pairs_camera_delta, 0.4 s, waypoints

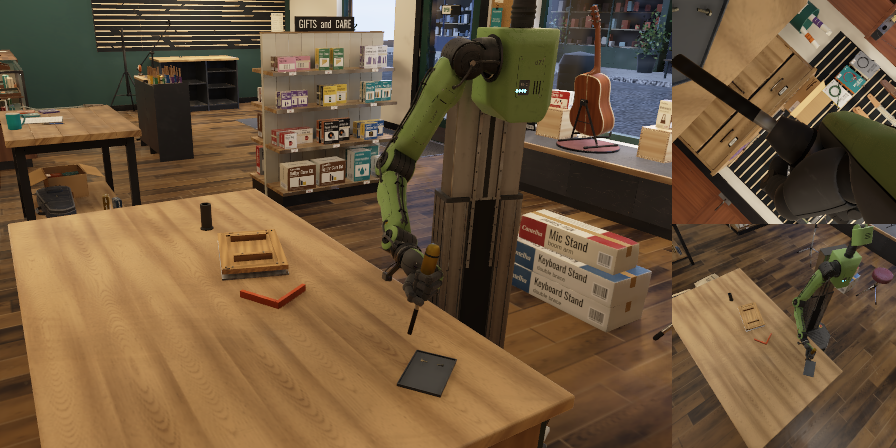R 163 148 1233, -42 27 -87, 88 35 -32, 0, tips 35 65 102, 20 39 66, 6 38 66, -10 36 60. Base. Camera 750, 1 -94 -34

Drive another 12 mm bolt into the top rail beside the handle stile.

position x=+39 y=+50 z=-16 rotation rx=-1.1 ry=+7.2 rz=-8.3 thumb thumb_x=+0 thumb_y=+1 thumb_z=-1 index index_x=+1 index_y=+8 index_z=-8 middle middle_x=+0 middle_y=+8 middle_z=-6 ring ring_x=-1 ring_y=+8 ring_z=-5 | base forward=+0 left=+0 turn_left=+0.0
